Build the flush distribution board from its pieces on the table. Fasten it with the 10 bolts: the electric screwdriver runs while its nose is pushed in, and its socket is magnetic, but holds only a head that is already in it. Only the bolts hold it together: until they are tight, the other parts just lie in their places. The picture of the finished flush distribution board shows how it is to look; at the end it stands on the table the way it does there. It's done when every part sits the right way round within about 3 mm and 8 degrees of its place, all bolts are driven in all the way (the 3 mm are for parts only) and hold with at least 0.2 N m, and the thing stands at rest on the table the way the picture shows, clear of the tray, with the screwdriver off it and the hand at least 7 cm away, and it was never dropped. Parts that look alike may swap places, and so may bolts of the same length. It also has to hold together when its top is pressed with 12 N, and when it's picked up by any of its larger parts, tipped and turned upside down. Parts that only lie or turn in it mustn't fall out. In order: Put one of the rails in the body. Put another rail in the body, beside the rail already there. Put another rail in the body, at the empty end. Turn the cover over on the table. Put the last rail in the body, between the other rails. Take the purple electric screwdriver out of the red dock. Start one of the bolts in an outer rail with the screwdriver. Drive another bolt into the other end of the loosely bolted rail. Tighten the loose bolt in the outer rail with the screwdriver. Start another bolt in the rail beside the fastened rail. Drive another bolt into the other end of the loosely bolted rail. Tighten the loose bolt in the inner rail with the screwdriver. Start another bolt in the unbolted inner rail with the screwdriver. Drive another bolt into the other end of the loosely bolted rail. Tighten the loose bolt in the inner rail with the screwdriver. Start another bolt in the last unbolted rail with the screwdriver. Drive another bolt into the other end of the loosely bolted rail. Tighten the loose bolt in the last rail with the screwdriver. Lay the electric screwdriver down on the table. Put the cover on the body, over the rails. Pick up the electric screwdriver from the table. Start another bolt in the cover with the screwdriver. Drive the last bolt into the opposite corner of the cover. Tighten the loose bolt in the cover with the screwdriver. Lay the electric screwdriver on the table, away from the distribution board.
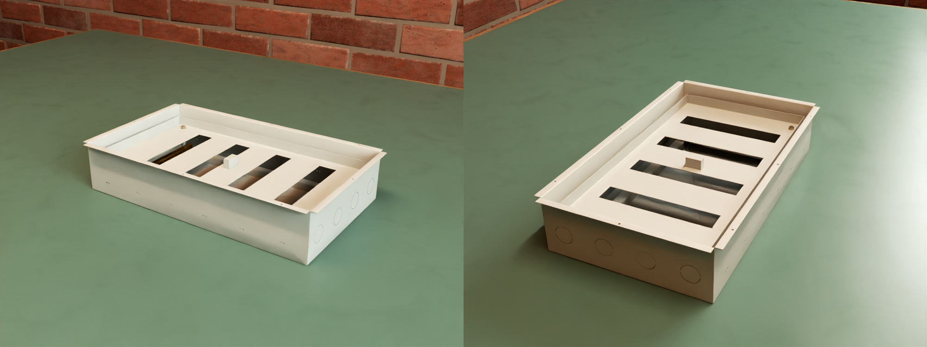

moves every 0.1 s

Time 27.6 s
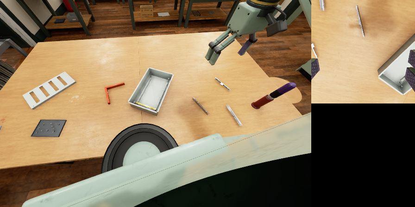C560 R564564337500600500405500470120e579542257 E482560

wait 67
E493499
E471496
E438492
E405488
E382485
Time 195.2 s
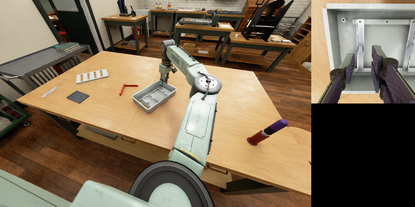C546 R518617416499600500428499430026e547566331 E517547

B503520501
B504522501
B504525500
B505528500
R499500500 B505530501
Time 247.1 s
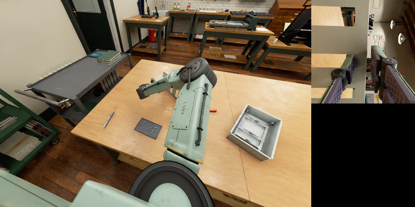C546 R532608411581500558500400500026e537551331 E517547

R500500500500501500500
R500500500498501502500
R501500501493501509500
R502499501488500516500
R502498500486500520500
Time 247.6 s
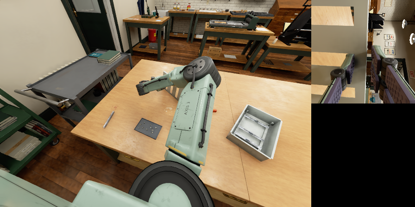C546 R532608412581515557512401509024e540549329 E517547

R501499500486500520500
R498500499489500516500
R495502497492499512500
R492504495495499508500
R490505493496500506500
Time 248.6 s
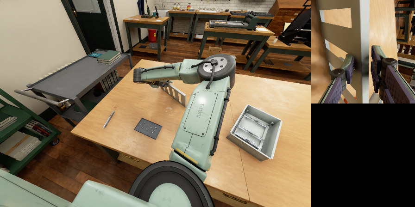C546 R521612404569554549544416531026e547546324 E517547

R481512487495500508509
R483514488494501509500
R484517489493500509506
R484519489492500511500
R485522489491500512507
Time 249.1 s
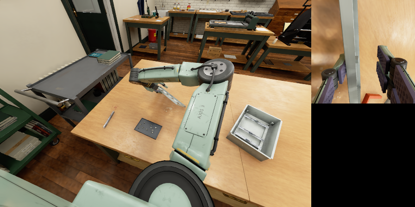C546 R512620398559570541557428540042e549550325 E517547

R488522491492500512500
R490522493492500511504e508512500
R492522494492500511500
R493522495493500510500
R494520495493500510500
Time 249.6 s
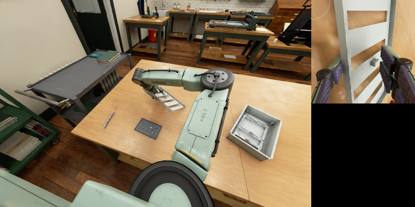C546 R507632394543585530570447549052e553558326 E517547

R495517496494500510500
R497512497495500508500
R497509497495500506500
R497505498496500506500
R498503499496500506500
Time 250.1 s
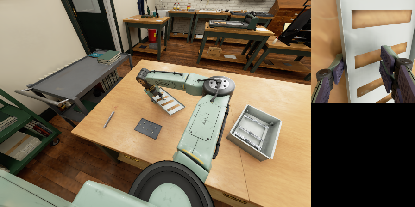C546 R504638392531593522576463553052e556564325 E517547

R499501499497500505500
R498501499497500504500
R497501498497500504500
R496501498497500504500
R496501497498500504500
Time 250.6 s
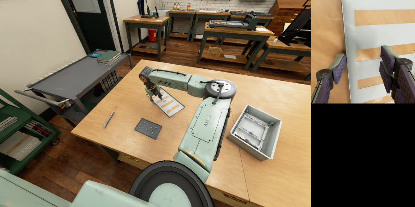C546 R503639391523596516579472555052e558567324 E517547

R495501496497500504500
R494501496497500504500e500501500
R494499497497500504500
R495494497497500504500
R497486498497500504500
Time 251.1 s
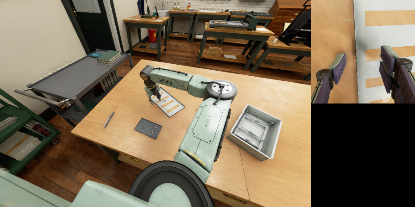C546 R500638390516598511580481556052e559567324 E517547

R500476500498500504500
R503473501498500503500
R503483501498500502500
hold
hold
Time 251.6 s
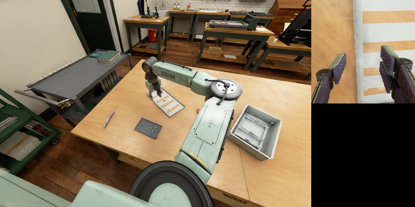C546 R501629390511599508581486557052e560565323 E517547

hold
hold
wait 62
R499500500500500500503
R494499497500502500503e497496501
R487499494500504500503
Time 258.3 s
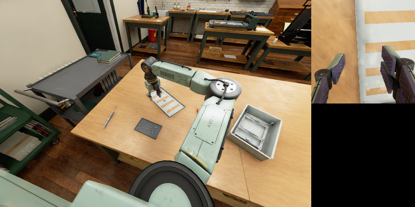C546 R499628389511599508582486555055e559564323 E517547

R476498490500507501495
R465498486499511502500
R457497482498513502500e480497513
R454496481499514502500
R453495481499515502500
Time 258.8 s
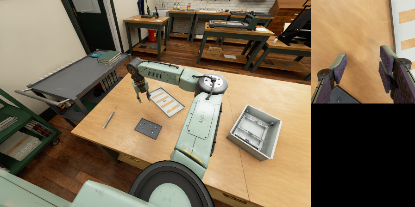C546 R479628381510599504592489537050e551564328 E517547

R453497481499514503500e474498512
R452496481499514503500
R452496481499515503500
R452495481499515503500e470497512
R453498481500514503500
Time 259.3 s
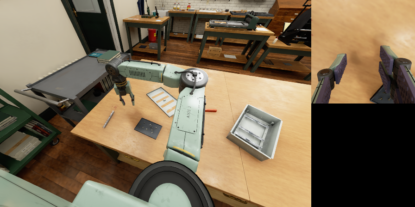C546 R454625371506600501599494511050e536562335 E517547

R452498481500514503500
R453498482500514503500e468499508
R455497482500514503500
R458498482500513503500
R467499486500510502500
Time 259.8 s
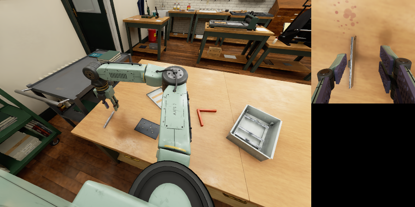C546 R431624361501600500599499486050e519562339 E517547

R477499490500507501500e482497501
R487499494500504501500
hold
hold
hold
hold
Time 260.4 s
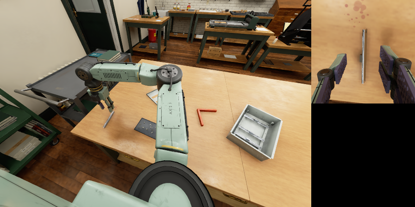C546 R426623359500600500598500482050e514561339 E517547

hold
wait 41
R500502500500500500484
R501507500
R502514500500501500500
R504521500
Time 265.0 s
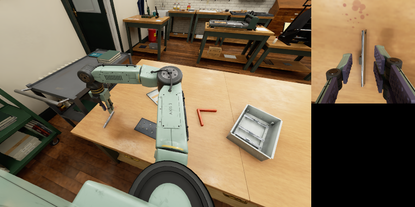C546 R426627359500600500598500481034e514562340 E517547

R505524500
R504522500e504508501
R503519499
R501515499
R501512500500501500500
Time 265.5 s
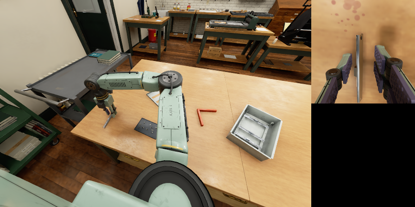C546 R428638359500600500598500481034e516567340 E517547

R501506500
R503503499
R504500499
R506499499
R506498499
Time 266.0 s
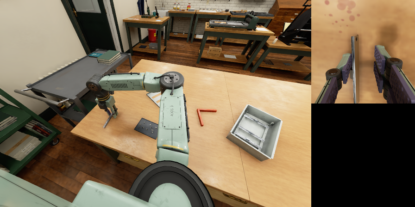C546 R430639358500600500598500480034e518568340 E517547

R506498499
R505498499
R505499499
R505499499
R505499499
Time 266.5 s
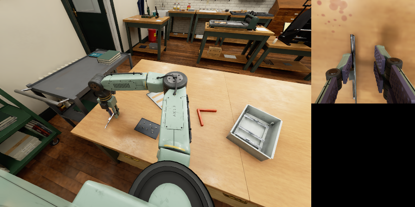C546 R433638358500600500598500480034e521568340 E517547

R504498500
R503498500e502495499
R500497500
R497495501
R494495501
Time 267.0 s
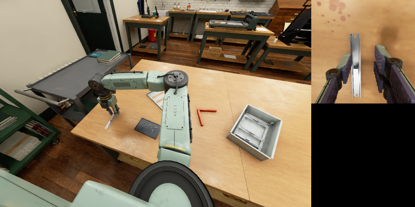C546 R433636358500600500598500480034e521566339 E517547

R493495501
R492497501
R493498502
hold
R499500500
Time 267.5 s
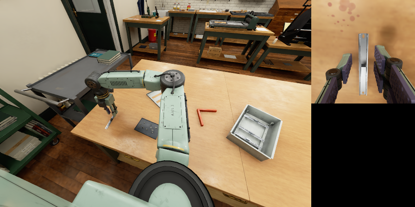C546 R430635359500600500598500480034e518566340 E517547

hold
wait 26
R500500500500500500496
R500504499
R500509499
R500512499
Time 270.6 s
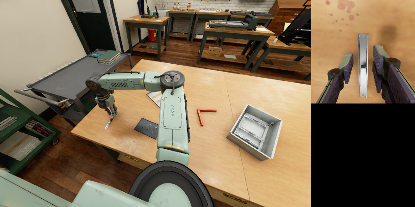C546 R430638358500600500598500480030e518567340 E517547

R500512499
R500508498
R500503499
hold
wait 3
R500501501
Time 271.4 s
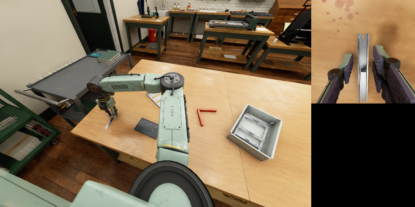C546 R430640358500600500598500480030e518569340 E517547

R500502501
R500503501
R500503500
R500504500e500498500
R500504500
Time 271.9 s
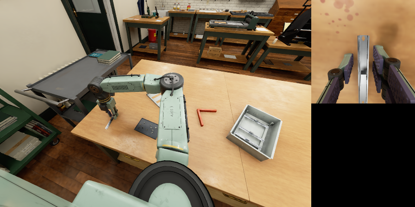C546 R430642358500600500598500480030e518570340 E517547

R500500500
hold
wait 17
R500501500
R500502500500499500478
hold
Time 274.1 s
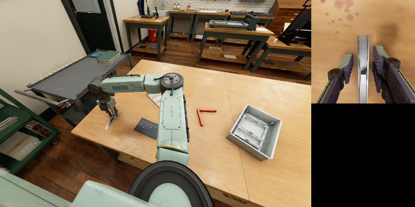C546 R430642358500600500598500480029e518570340 E517547

R500502500500500500500
hold
R500501500
hold
hold
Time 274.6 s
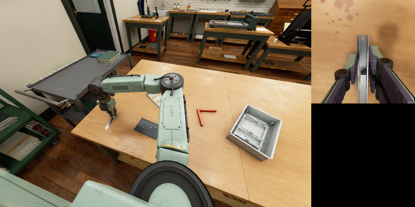C546 R430642358500600500598500480016e518570340 E517547

hold
hold
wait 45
R500496500
R500487500
R502475500500501500500
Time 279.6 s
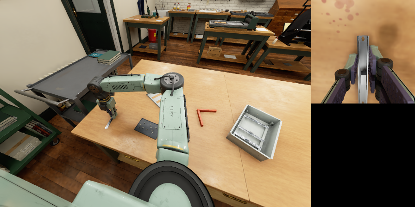C546 R430640358500600500598500480015e518569340 E517547

R506465499500504500500
R514464498500510500500
R525470498500517500500e523481492
R536481498499525500500
R545490496499532500500e541487485
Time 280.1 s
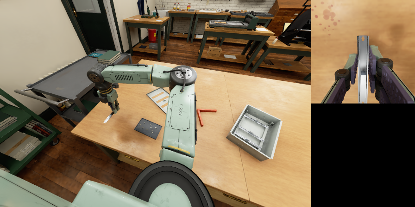C546 R440624357500600501591501458015e528560337 E517547

R551496495499537500500
R554498495499538500500e547489478
R554498496499537499500
R553499496499537499500
R552499496500538499500e540490470
